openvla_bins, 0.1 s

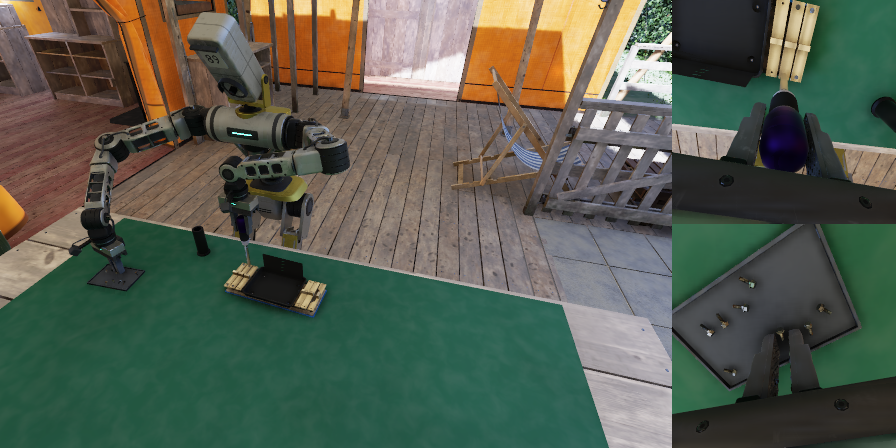R -744 153 1190, -2 81 59, -87 -30 39, 11. L -295 14 1102, -2 81 58, -94 -22 28, 35. Base. Camera 852, 2 -81 -59

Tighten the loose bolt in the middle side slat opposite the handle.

128 128 128 128 128 128 26 128 128 128 128 128 128 0 128 128 128
